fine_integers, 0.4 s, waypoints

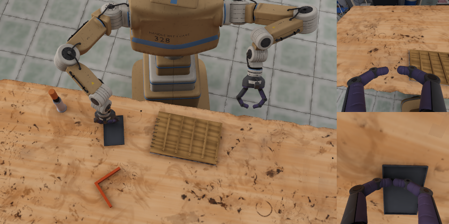R 414 -334 7, 0 0 -100, -2 100 0, 1, tips 0 -10 129, 0 8 130. L 458 297 233, 74 -6 -67, -9 -100 0, 17, tips 0 17 130, 0 -16 130. Base. Camera 1052 -116 1742, -37 4 -93, 5 100 2
41418,-33449,720,344,-31376,36,112,0,-998,12922,0,775,13040,45795,29719,23275,28361,-1280,12666,1658,0,1691,13028,0,-1627,13009,0,0,0

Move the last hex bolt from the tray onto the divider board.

41540,-33437,1349,347,-31376,43,770,0,-1270,13027,0,1251,13049,45787,29731,23275,28354,-1270,12661,1663,0,1704,13031,0,-1575,13002,1,-1,-1
